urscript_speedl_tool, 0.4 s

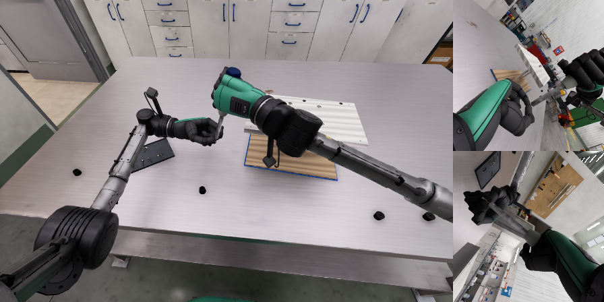R 0 241 424, -5 6 100, -99 -11 -5, 0, tips 35 64 102, 20 38 67, 5 37 67, -9 33 62, -22 32 60. L -32 373 362, 65 3 -76, -75 -13 -65, 0, tips 18 -41 106, 19 -53 107, 7 -45 63, -10 -43 56, -22 -42 51. Base. Head 6 39. Camera 491, -1 75 66, 100 2 0

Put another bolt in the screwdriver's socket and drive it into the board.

speedl(in_tool([-0.005, 0.000, 0.001, 0.00, 0.00, 0.00]), a=5) # right
rq_move(255) # right
set_thumb([0.000, 0.000, 0.000]) # right
set_index([-0.002, 0.000, -0.002]) # right
set_middle([0.000, 0.000, 0.000]) # right
set_ring([0.000, 0.000, 0.000]) # right
set_little([0.000, 0.000, 0.000]) # right
speedl(in_tool([0.000, 0.000, 0.000, 0.00, 0.00, 0.00]), a=5) # left
rq_move(255) # left
set_thumb([0.000, 0.000, 0.000]) # left
set_index([0.000, 0.000, 0.000]) # left
set_middle([0.000, 0.000, 0.000]) # left
set_ring([0.000, 0.000, 0.000]) # left
set_little([0.000, 0.000, 0.000]) # left
set_base([0.000, 0.000, 0.000])
set_head([0.00, 0.00])
